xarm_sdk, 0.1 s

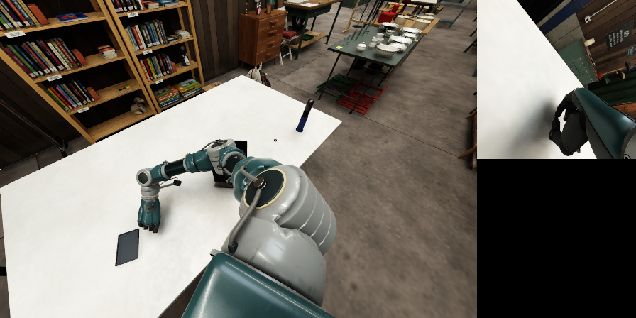R 490 -84 7, 19 34 -92, -73 68 10, 0, tips 18 36 106, 19 55 107, 7 43 69, -10 40 61, -21 40 55. Base. Head -64 52. Camera 87 -71 714, 27 -55 -79, -90 -44 0
arm.set_servo_cartesian([490.4, -84.5, 7.1, 173.9, 22.2, -135.4])
arm.set_gripper_position(0)
arm.move_thumb(17.6, 36.2, 105.5)
arm.move_index(18.7, 55.5, 107.2)
arm.move_middle(6.6, 43.3, 68.5)
arm.move_ring(-10.0, 39.9, 60.9)
arm.move_little(-21.4, 39.5, 54.7)
base.move(0.0, 0.0, 0.0)
head.move(-63.8, 52.1)

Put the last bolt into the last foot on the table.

arm.set_servo_cartesian([490.6, -84.7, 23.3, 173.9, 22.2, -135.4])
arm.move_thumb(18.2, 39.1, 104.7)
arm.move_index(19.2, 52.0, 105.7)
arm.move_middle(6.6, 43.3, 65.5)
arm.move_ring(-10.0, 41.0, 58.8)
arm.move_little(-21.3, 40.4, 53.4)
base.move(0.1, 0.0, 0.0)
